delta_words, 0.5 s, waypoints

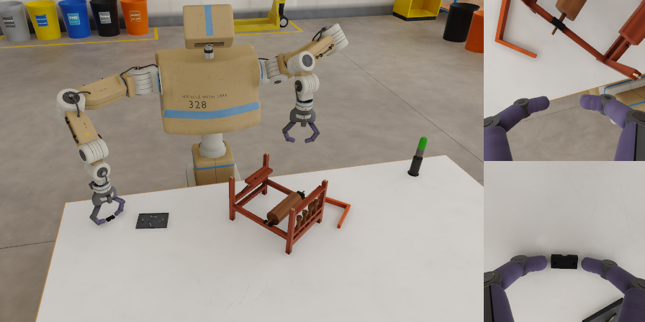R -493 1007 1081, 0 100 0, 68 0 74, 39, tips 0 -28 130, 0 27 131. L 222 758 1237, 0 100 0, -100 0 6, 35, tips 0 26 130, 0 -25 131. Base. Camera 1006, 0 56 83, 100 -1 0

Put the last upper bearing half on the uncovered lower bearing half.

R down 1 close 16t500505500i500490500 L open 1t500500500i500501500
